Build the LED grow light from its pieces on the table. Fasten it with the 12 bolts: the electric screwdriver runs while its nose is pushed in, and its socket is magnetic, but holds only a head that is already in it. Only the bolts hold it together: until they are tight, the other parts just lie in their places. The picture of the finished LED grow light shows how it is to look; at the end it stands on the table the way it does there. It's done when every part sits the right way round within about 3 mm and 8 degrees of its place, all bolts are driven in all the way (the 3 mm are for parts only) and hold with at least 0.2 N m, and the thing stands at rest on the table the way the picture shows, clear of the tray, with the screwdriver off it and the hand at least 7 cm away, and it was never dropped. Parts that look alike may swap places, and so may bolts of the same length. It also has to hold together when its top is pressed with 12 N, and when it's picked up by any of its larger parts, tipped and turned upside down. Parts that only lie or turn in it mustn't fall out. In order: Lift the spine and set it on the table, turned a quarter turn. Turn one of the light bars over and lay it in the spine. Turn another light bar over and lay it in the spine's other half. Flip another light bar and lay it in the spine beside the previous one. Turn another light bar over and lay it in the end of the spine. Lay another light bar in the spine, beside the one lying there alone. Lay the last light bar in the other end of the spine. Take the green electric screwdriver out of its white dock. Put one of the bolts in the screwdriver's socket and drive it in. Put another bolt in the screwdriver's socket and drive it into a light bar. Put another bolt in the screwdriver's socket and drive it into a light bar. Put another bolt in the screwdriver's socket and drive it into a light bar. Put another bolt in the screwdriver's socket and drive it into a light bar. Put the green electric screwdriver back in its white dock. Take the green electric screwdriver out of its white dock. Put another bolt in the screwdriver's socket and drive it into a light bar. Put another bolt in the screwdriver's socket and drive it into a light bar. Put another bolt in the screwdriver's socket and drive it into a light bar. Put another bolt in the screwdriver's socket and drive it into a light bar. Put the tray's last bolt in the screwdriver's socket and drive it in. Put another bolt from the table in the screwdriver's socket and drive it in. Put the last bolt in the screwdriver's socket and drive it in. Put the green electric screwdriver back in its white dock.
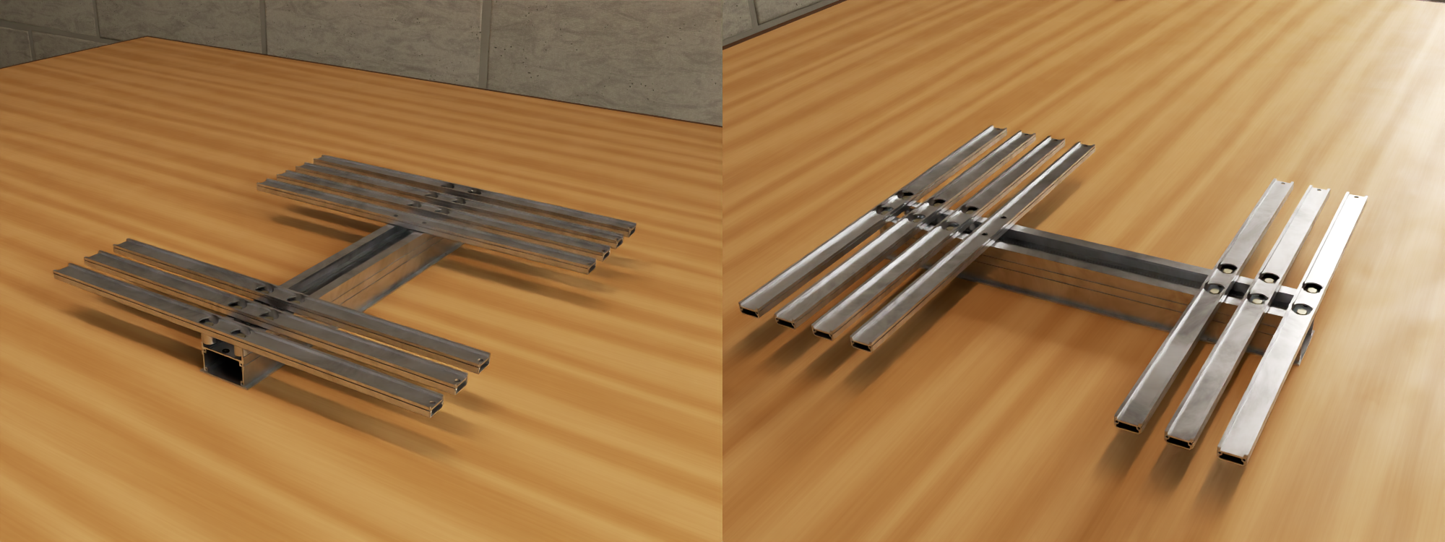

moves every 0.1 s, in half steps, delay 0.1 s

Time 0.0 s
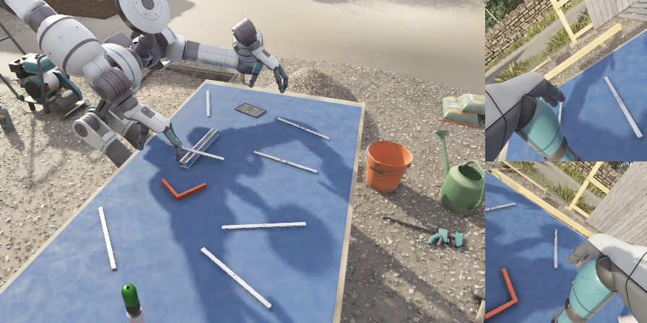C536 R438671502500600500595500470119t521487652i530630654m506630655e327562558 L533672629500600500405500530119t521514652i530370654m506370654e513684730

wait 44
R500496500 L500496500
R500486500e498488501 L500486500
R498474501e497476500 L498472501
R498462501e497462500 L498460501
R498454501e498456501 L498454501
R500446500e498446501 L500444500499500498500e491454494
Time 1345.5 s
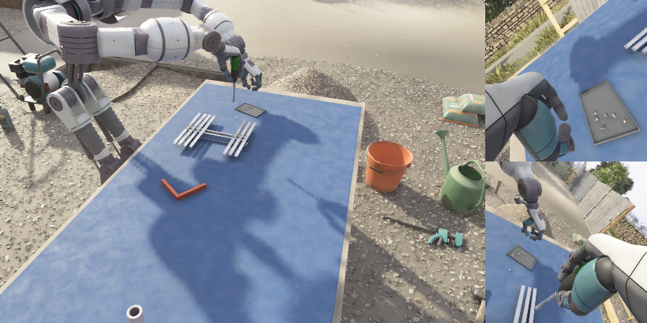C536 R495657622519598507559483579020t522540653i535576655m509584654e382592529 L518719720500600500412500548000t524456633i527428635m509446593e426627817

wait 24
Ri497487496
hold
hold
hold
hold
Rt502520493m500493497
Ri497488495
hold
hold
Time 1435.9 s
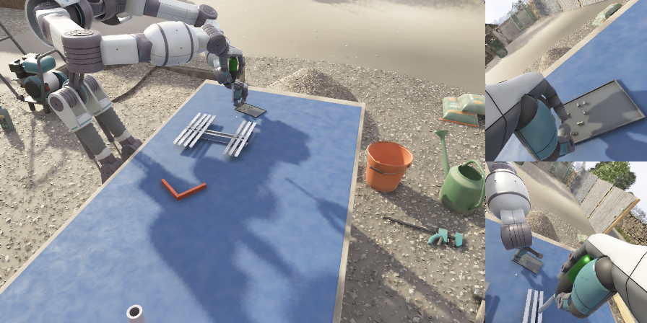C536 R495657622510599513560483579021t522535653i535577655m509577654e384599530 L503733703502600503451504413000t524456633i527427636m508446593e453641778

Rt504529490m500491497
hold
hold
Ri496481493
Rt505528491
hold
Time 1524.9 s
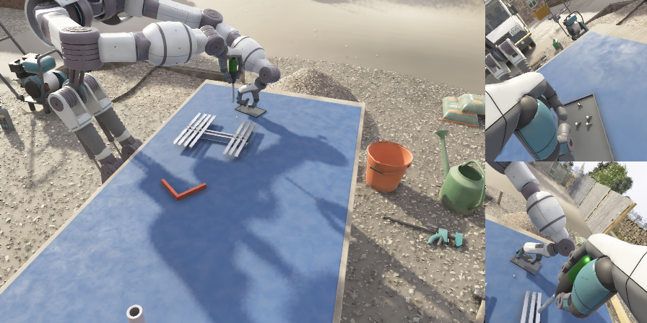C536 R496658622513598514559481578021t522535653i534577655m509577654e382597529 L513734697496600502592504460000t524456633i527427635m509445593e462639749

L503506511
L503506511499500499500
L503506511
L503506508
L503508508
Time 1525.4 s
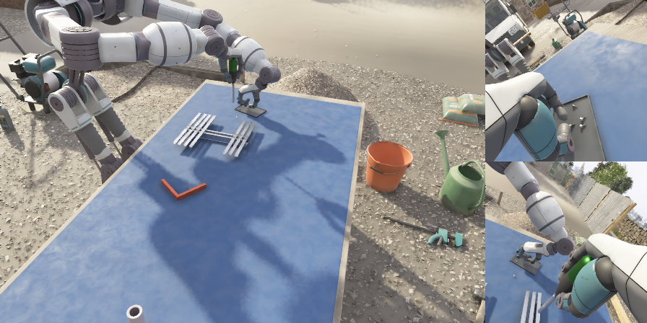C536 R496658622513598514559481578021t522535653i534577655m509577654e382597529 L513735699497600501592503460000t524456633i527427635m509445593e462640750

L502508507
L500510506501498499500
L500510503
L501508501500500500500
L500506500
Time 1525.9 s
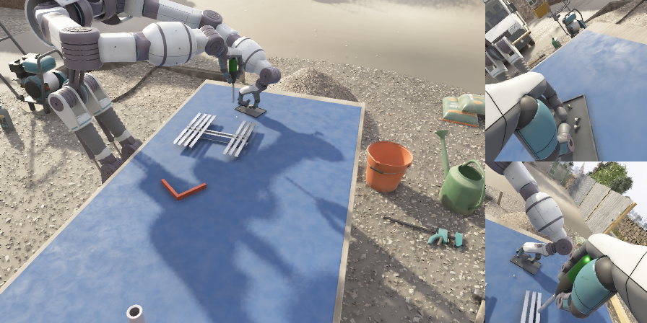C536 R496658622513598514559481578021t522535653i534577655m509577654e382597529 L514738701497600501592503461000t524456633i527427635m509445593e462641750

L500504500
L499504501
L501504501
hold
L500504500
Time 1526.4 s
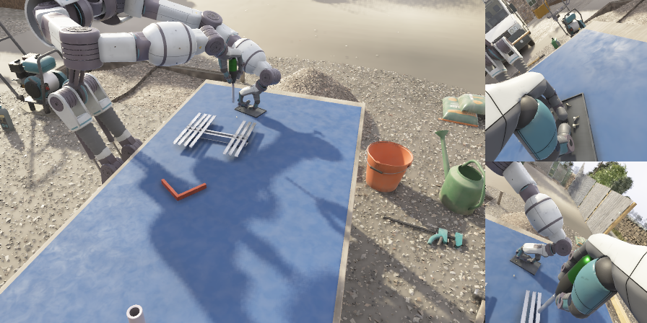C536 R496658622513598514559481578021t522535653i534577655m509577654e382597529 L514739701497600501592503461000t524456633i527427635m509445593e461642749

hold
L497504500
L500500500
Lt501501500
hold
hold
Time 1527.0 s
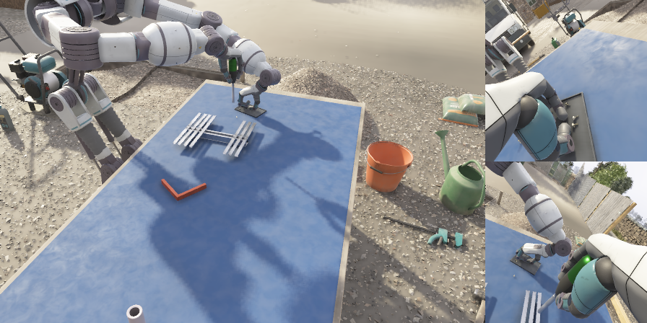C536 R496658622513598514559481578021t522535653i534577655m509577654e382597529 L514739701497600501592503461000t525457633i527427635m509445593e461642749

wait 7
L499502501
Lt499497500i500503500
Lt499495500i500504500
Lt500495500i501504500
Lt500496500i500504500
Lt500497500i500504501
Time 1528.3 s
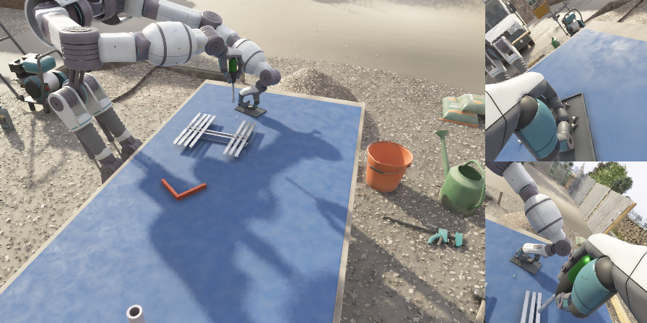C536 R495658622513598514559481578021t522535653i534577655m509577654e382597529 L514739701497600501592503461000t524451633i528432635m509445593e461642749

Lt500501500i500500501
Lt500499499i500501499m500500497
Lt500498499i500501499m500501496
Lm500501496
Lm500500496
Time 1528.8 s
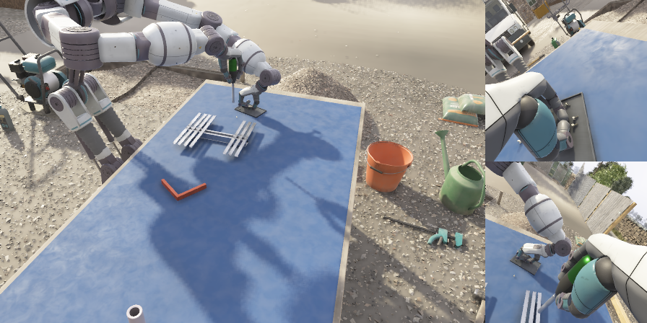C536 R496658622513598514559481578021t522535653i534577655m509577654e382597529 L514739701497600501592503461000t524450633i528433634m509446589e461642749

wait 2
Lm500500499
hold
Lt501498499i501503499
Lm500500499
Lm500500498
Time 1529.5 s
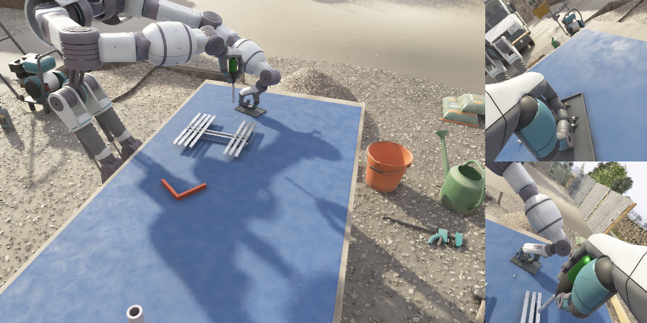C536 R496658622513598514559481578021t522535653i534577655m509577654e382597529 L514739701497600501592503461000t524450633i528434635m509446586e461642749

Ri497482493 L500500500i500502499
L500498500
L500494500
Rt505530490i496481493m499490496 L500492500
L500490500
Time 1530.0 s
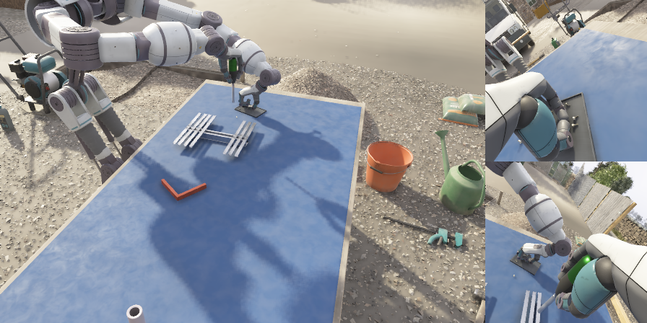C536 R496658622513598514559481578021t522535653i534577654m509577654e382597529 L514739701497600501592503461000t524450633i528434635m509446584e461642750

L499490499
L500490500
L500492500
hold
L499498499
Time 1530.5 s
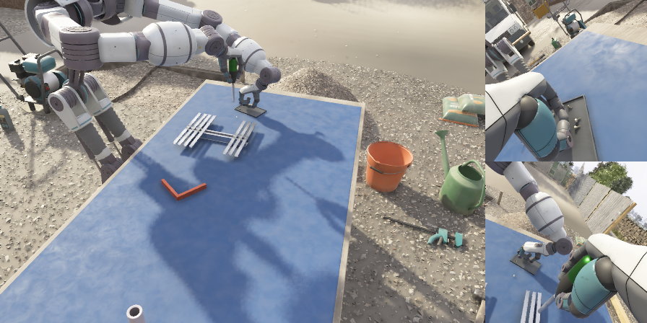C536 R496658622513598514559481578021t522535653i533577655m508576654e382597529 L514736701497600501592503461000t524450633i528434635m509446584e462641750

hold
Rt504530489
hold
hold
Rt504531489
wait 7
Rt504530489
hold
hold
hold
hold
hold
L500498500
L500492500i500503499
L500486500
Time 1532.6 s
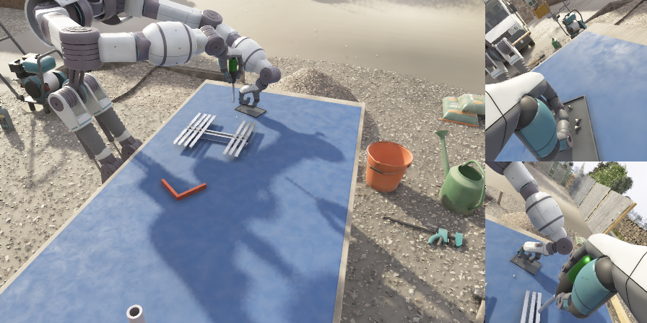C536 R496658622513598514559481578021t521536653i533577655m508577654e382597529 L514736701497600501592503461000t524450633i528434635m509446584e462641751

L499476501500498500500
L499470499501492499500
L500464497504484498500
L500466494506472497500
L501472493507460496500e500490511
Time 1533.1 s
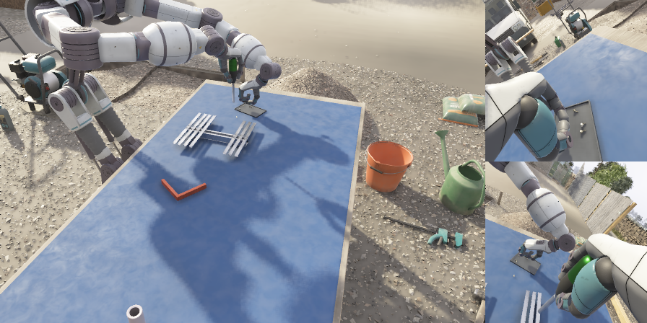C536 R496658622513598514559481578021t521536653i533577655m508577654e382597529 L514728700498600503596503471000t524450633i528434635m509446584e462638754

L500480492508450497500
L500484489510442495500
L497490489510438495500
L498488487511438494500e495496528
L500488489511438494500
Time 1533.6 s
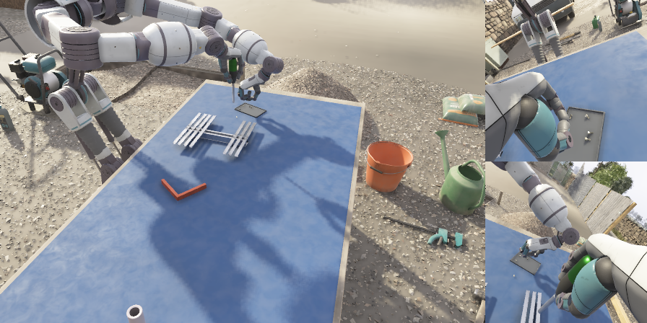C536 R496658622513598514559481578021t521536653i533577655m508577654e382597529 L514725698499599511599499515000t524450633i528434635m509446584e461638758

L501488487510438493500t500498499
L500490489510436493500
L500490489510436493500e489492541
L500490489508438494500
L500488489508438494500
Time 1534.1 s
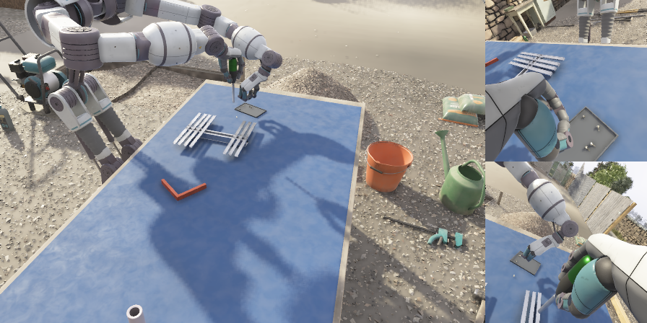C536 R496658622513598514559481578021t521536653i533577655m508577654e382596529 L514722695496598521576489564000t524450633i528434635m509446584e459636767

L498492490511436494500
L500490489510436493500e489486547
Rt503530490 L501488490510438493500
L501490490510438493500
L501488490510438493500
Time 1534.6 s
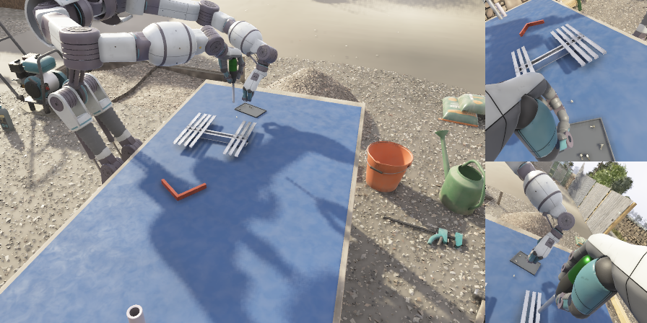C536 R496658622513598514559481578021t521536653i533577655m508577654e382597529 L514719692487595527526477594000t524450633i528434635m509446584e456633777

L501488490510438493500e490476537
Ri497482494 L501490490510438493500
L501490490511438491500
L501488490511438491500
Rt504529490 L500488492511438491500
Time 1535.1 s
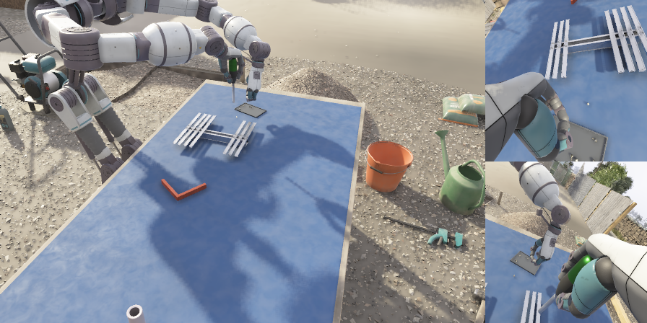C536 R496658622513598514559481578021t521536653i533578655m508577654e382597529 L514716690477593527472467590000t524450633i528434635m509446584e454627784

L500490492510438493500e498474511
L500488489511438491500
R501496501m500491496 L500488489511444488500
R502500504500496500500 L497490489509456481500
R505496513500490500500 L495486487508472474500
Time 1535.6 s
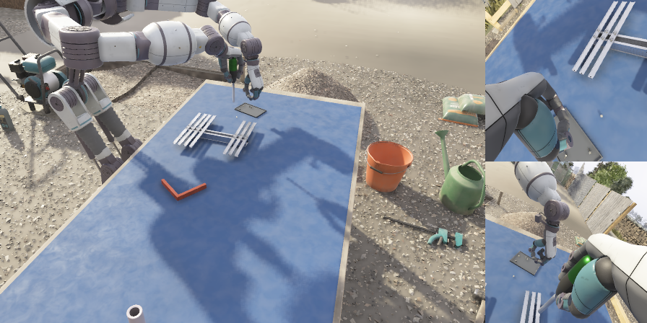C536 R496658623513598514558481579021t521536653i533578655m508577654e383597530 L514714687473594523430465562000t524450633i528435635m509446584e453622786

R509494522500484500500 L492482485506492464500
R514492532500476500500 L488482483506508456500
R518492542500468500500 L485484483507520449500e491494522
R521490550500464500500 L487484482508528445500i501503498
R523490554500462500500e564522552 L487484482508532445500
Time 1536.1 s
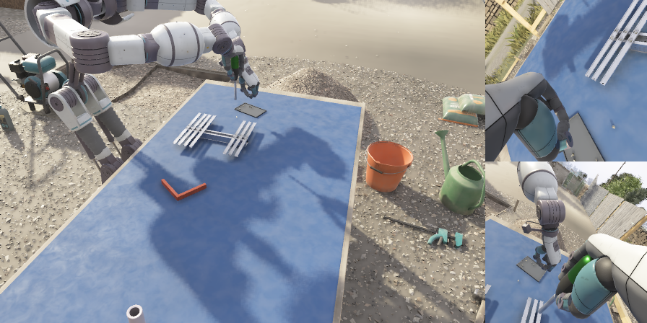C536 R499656631510598517539480590021t521536653i533578655m509577654e393604536 L513709683512595528425490566000t524450633i528435635m509446584e452621790

R524488556500460500500 L488486483508532445500
R522490556500458500500 L487488485507532443500
R520492555499460501500e567514572 L488490486507532443500
R523490554499460501500 L490490488508532442500
R523490557500462500500 L491490486508530442500e481534518
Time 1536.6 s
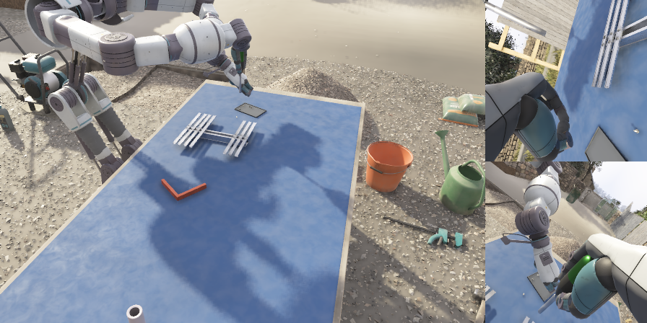C536 R505654645503598519505480598021t521536653i533578655m509577654e409607553 L512704678562575523448517584000t524450633i528435635m509446584e447627796

R520498563500466500500e562504583 L490496488508530442500
R520498569499472501500 L493494487507532443500
R518498577497478500500 L494492489508532445500
R512512580499486499500e543504571 L493498493508528447500
R509516575500492500500 L497498494507524455500
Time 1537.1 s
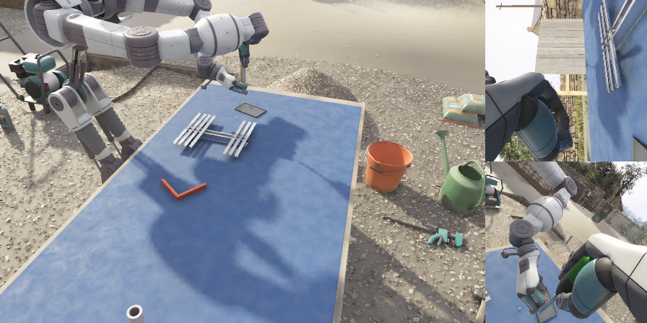C536 R509654661498598520483480597021t521536653i533578655m509577654e423609573 L511701674591541508480528594000t524450633i528435635m509446584e442636799

R506518558500498500500 L501498496506518464500
R504518539 L501500496504514476500
R502516521 L500500497502508486500t501498500
R500510508e503500503 L500500500501504493500
R499506501 L500500500e504496498
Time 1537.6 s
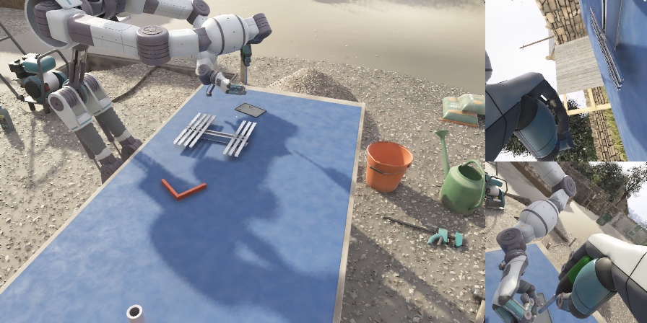C536 R510659673498598519481480596021t521536653i533578655m509577654e426611580 L511699673598518496498527596000t524450633i528435635m509446584e440639800

hold
hold
hold
hold
Rt503528490
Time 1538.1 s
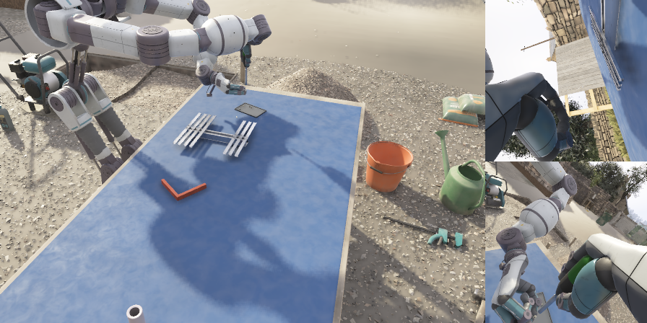C536 R510660673498598520481480596021t521536653i533577655m509577654e426611579 L511699673598518496499527596000t524450633i528435635m509446584e440639800

hold
hold
Rt503529490
Rm500490496
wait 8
Rt504528491
hold
Ri498482494
hold
hold
Rm500491496
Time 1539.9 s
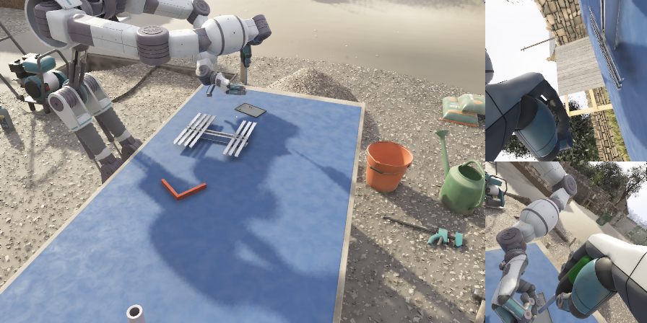C536 R510660673498598520481480596021t521535653i535577655m509577654e426611579 L511699673598518496499527596000t524450633i528435635m509446584e440639800

Ri496483494
Rt503527491
hold
hold
R500500500t504528491
R500504500
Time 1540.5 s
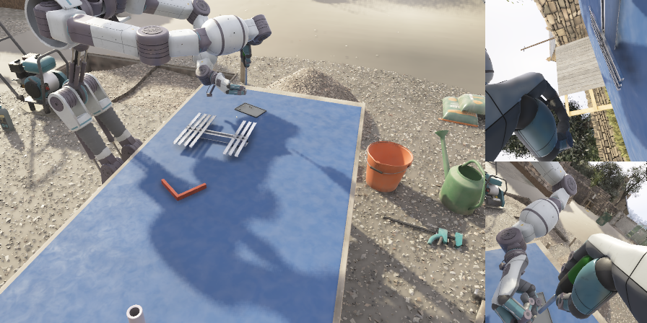C536 R510660673498598520481480596021t521535653i534577655m509577654e426611579 L511699673598518496499527596000t524450633i528435635m509446584e440639800

R500512500
R500520497
R501522496
R501518496
R500510500
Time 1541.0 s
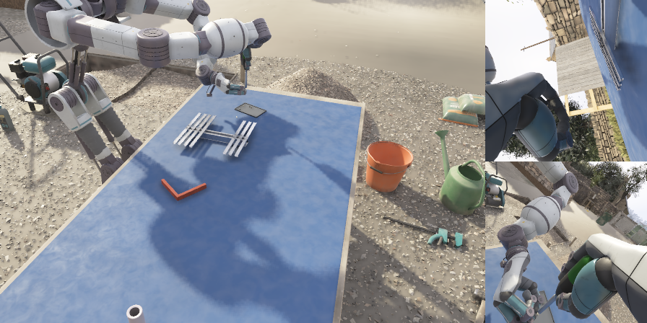C536 R510664672498598520481480596021t521535653i534577655m509577654e426614580 L511699673598518496499527596000t524450633i528435635m509446584e440639800

R499506501
hold
R500500500
hold
hold
hold
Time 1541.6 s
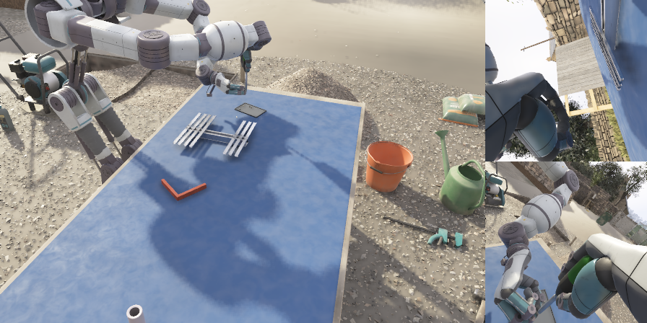C536 R510665672498598520481480596021t521535653i534577655m509577654e426615580 L511699673598518496499527596000t524450633i528435635m509446584e440639800

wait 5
R499500499
hold
hold
R500498500
Rt505528491
R499500501
hold
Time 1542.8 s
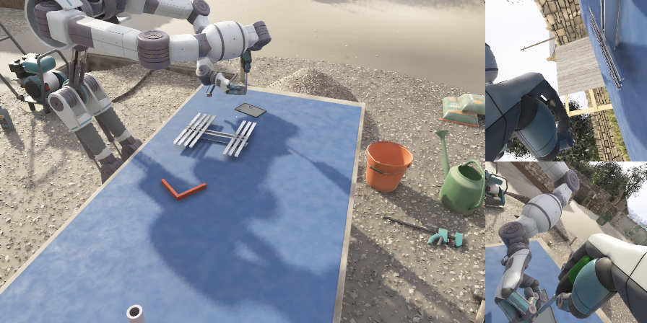C536 R510666672498598520481480596021t521535653i534577655m509577654e426615580 L511699673598518496499527596000t524450633i528435635m509446584e440639800

R499500501t504528491
R501500501
hold
hold
R500500500
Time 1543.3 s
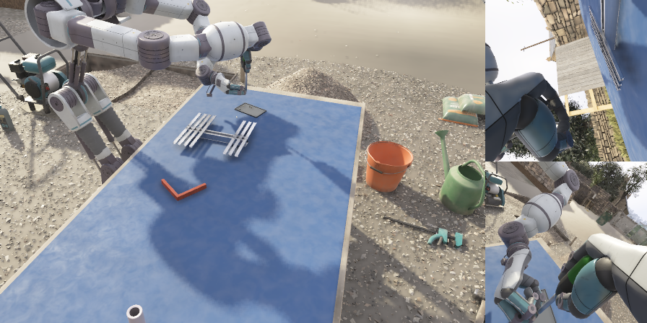C536 R510666672498598520481480596021t521535653i534577655m509577654e426615580 L511699673598518496499527596000t524450633i528435635m509446584e440639800

hold
hold
R500498500
hold
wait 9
R499500499
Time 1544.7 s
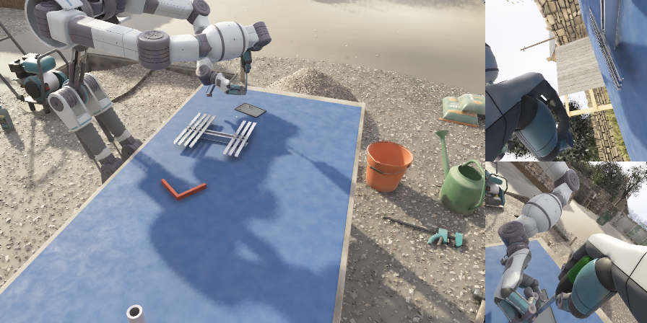C536 R511666672498598519481480596021t521535653i534577655m509577654e426615580 L511699673598518496499527596000t524450633i528435635m509446584e440639800

R497500500500508500500
R497500500500520500500
R497498500500528500500
R497498497500532500500
R497498500500532500500
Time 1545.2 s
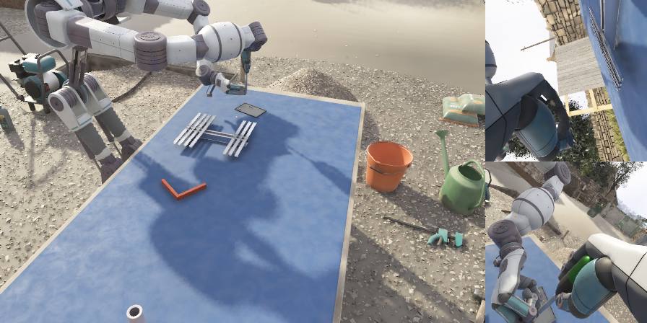C536 R510666672501598519501481598021t521535653i534577655m509577654e423615574 L511699673598518496499527596000t524450633i528435635m509446584e440639800

R497500500500534500500e479480458
R497500500501534499500
R497498500501534499500m499490496
R497498500501532499500 Lt501497499
R497498500500532500500i498483494e485460475
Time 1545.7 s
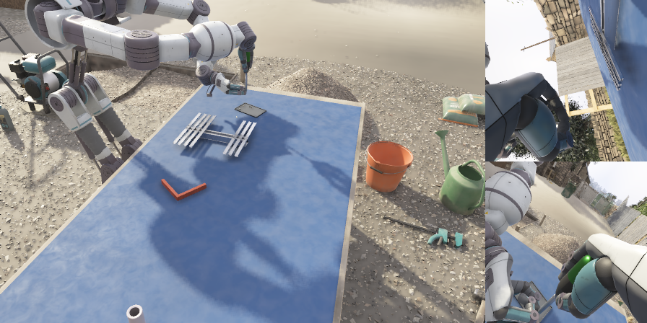C536 R510667673507598518529481594021t521535653i533577655m509577654e418609565 L511699673598518496499527596000t525450633i528435635m509446584e440639800

R497498500500532500500
R499498501500532500500e488442486
R499500501500534500500
R499498501500534500500
R496502502501532499500m500491496e495416509
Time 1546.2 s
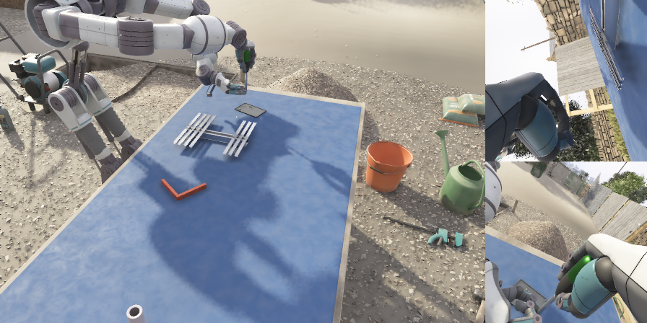C536 R510667673511598515555481582021t521535653i535577655m509577654e416594562 L511699673598518496499527596000t525450633i528435635m509446584e440639800

R497500500500532497500
R499496499499532499500e499402530
R496502502499532501500e501436525
R497502503500532500500
R499496501500532500500
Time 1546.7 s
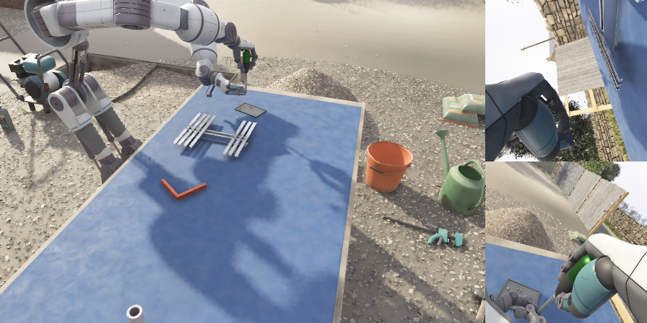C536 R510666673515598511573481566021t521535653i535577655m509577654e415575567 L512699673598518496499528596000t525450633i528435634m509446584e440638800

R499502501500534500500
R499500501500534500500
R501498501500534500500
R500498503500534500500
R499500504499534499500e512518511
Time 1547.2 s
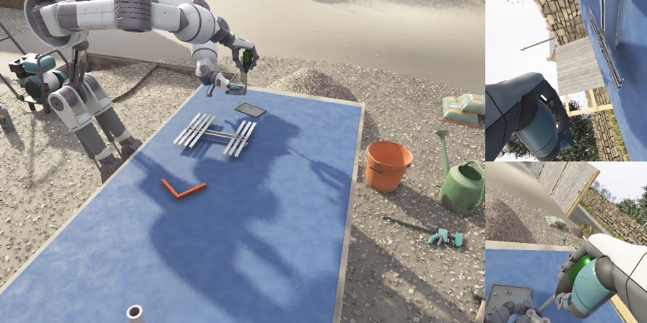C536 R510667673518598507590481539021t521535653i535577655m509577654e416581567 L511699673598518496499527596000t525450633i528435634m509446584e440638800

R499500504499532499500 Li500502499
R500500503500532500500 Lt500497499
R500498503500534500500e515506522 L500498500
R499500501500534500500
R500500503497532500500
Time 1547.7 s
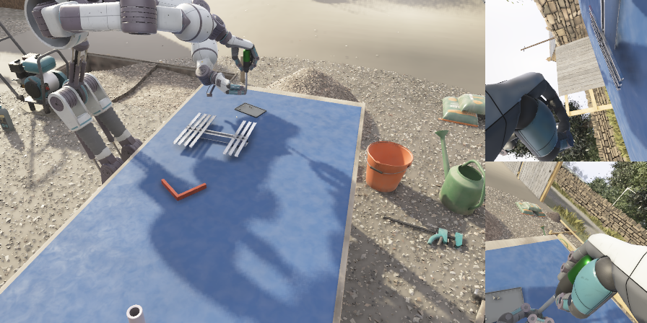C536 R510667673519598502597481512021t521535653i535577655m509577654e419584571 L511699673598518496499527596000t525449633i528435635m509446584e440639800

R500498503499532501500t505527491e518498533
R500500503499534501500
R497500503500534500500
R499500501500534500500t505528491i496483494
R499500501499526501500e514498532
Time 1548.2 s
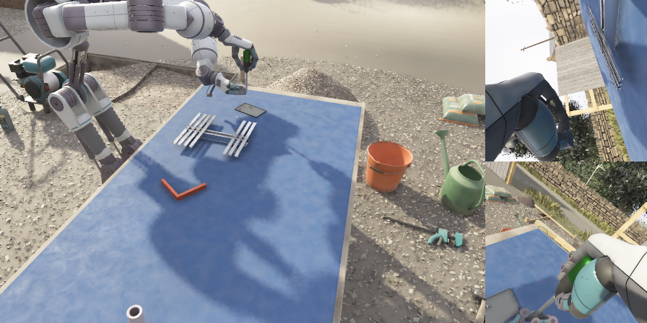C536 R510667673519598497597480487021t522535653i535577655m509577654e424584579 L512699673598518496499527596000t525449634i528435635m509446584e440639800

R499498501
R499494501
R497496500
R500490500t504529490
R501486499 L500498500
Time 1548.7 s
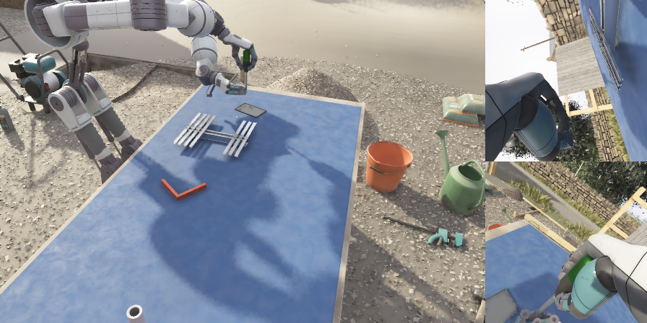C536 R510666673518598495596481481021t522535653i534577655m509577654e425583581 L511699673598518496499527596000t525449634i528435635m509446584e440638800

R500482500
R497476500m499490496
R499472501 Lt500498498
R500476500e497482500 L500500500
R500484500
